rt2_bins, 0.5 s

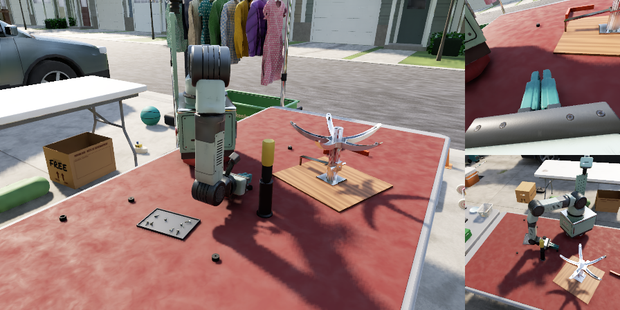R 103 -283 41, 65 72 -25, 74 -67 0, 6. Camera -134 -1239 548, 18 90 -40, 98 -19 1

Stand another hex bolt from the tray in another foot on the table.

0 133 123 126 128 128 128 255
